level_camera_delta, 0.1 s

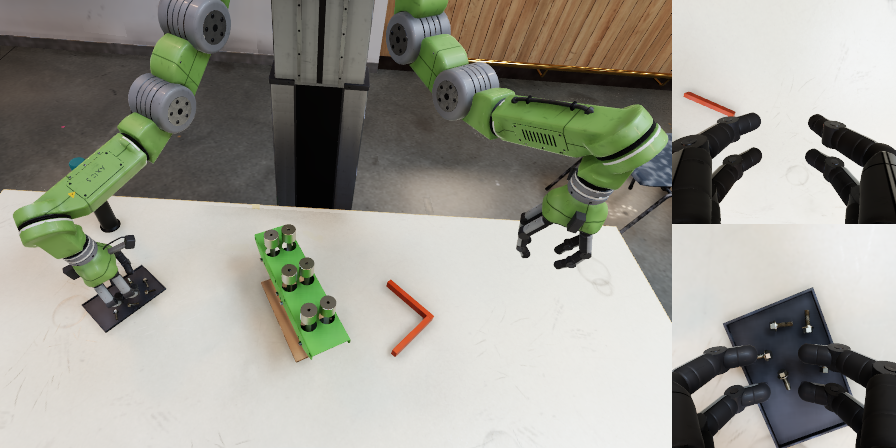R -414 809 498, 21 97 12, 49 0 -87, 32, tips 18 -28 131, 18 19 131, -18 20 131, -18 -20 131. L 424 572 463, 0 100 0, 93 0 -37, 42, tips 18 29 147, 18 -29 147, -18 -29 146, -18 29 147. Base. Camera 1591, 5 75 66, 100 -7 0

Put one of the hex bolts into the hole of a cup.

R501502499500499501490t500507500i500496500m500497500r500503500 L500500500500500500499t500499500i500500500m500499500r500501500 B500500500
